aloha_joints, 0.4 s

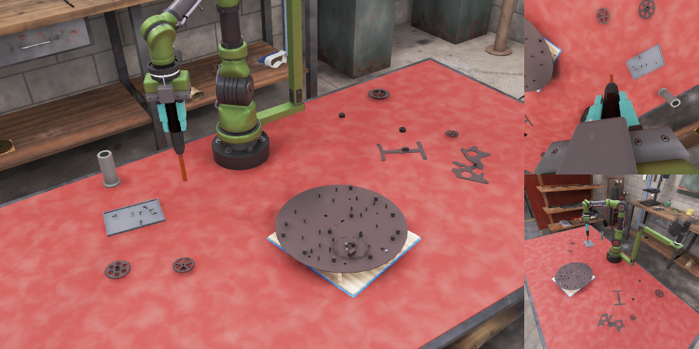R joints 46 -7 -8 109 -28 94 -54, 174 -243 274, 1 0 -100, -46 -89 0, 28. Camera 1238 -579 917, -72 37 -59, 50 87 -6
[0.807, -0.127, -0.133, 1.898, -0.497, 1.636, -0.950, 0.30]

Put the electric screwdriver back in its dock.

[0.930, -0.115, -0.334, 1.868, -0.525, 1.654, -1.255, 0.00]
